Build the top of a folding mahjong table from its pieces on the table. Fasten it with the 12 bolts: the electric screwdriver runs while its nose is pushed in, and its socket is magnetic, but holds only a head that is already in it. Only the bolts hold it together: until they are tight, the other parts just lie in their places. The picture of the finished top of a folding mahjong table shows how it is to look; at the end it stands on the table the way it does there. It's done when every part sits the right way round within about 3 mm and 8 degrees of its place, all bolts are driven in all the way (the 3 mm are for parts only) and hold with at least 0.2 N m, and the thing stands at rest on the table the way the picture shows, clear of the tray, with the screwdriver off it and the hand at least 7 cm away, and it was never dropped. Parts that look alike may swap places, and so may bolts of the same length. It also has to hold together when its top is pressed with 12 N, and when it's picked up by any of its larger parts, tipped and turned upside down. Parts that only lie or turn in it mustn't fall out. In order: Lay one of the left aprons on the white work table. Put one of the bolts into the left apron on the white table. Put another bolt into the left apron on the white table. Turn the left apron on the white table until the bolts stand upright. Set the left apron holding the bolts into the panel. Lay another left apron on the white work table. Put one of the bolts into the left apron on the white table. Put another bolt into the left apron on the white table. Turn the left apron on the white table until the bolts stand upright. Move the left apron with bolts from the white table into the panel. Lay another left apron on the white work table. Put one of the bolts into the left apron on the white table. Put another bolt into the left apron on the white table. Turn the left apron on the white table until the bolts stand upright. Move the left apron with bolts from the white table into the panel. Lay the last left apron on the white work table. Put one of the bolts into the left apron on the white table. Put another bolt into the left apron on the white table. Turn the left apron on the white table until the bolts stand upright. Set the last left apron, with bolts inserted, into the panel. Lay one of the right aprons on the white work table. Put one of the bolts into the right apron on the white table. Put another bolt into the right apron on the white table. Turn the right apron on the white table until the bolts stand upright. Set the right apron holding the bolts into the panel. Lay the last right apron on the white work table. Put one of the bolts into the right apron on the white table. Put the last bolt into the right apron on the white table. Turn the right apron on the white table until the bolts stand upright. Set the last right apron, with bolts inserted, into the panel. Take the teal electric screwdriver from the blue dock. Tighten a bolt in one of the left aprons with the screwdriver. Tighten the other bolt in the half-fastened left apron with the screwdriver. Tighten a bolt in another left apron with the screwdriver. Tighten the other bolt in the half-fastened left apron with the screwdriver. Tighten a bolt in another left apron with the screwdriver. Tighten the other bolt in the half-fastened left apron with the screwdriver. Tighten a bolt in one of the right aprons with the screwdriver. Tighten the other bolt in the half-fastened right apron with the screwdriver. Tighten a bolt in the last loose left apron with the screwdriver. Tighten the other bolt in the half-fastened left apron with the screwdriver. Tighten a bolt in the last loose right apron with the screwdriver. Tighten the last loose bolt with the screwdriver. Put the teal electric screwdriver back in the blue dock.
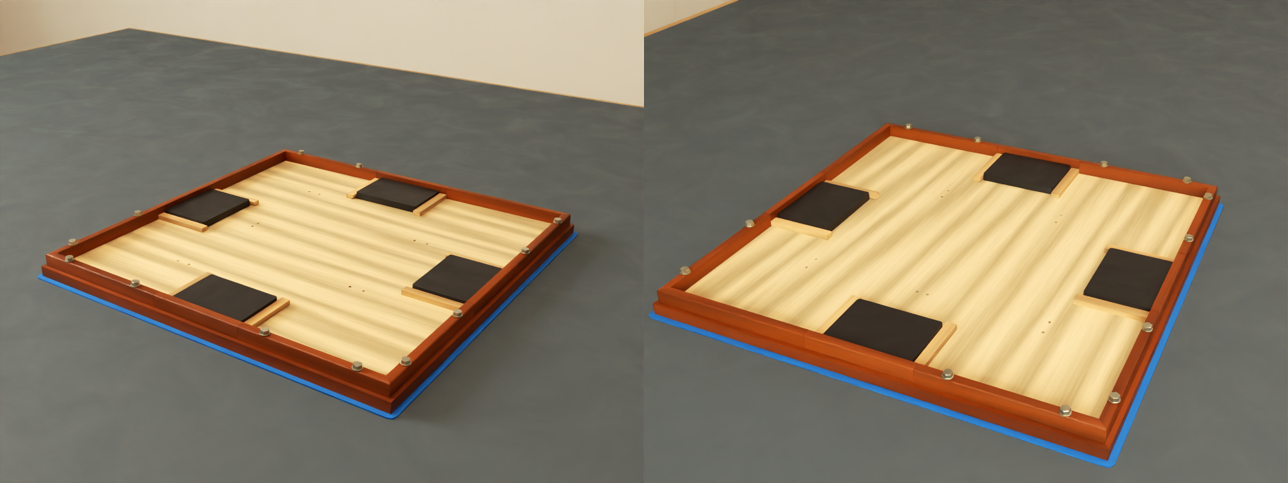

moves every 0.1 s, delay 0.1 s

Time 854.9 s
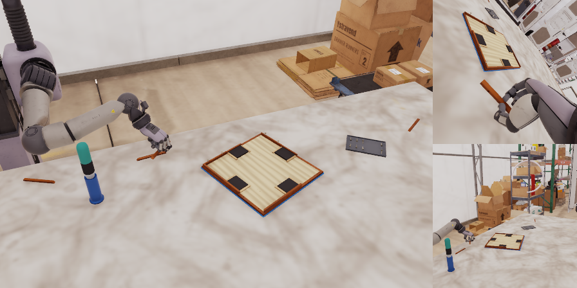C537 R455698507500600501594501467000t515530590i515549591m506538553r492536547e366668481

R503497514500477500500
R503497514500478500500e501504501
R503497514500478500500
R503497514500478500500t501505497
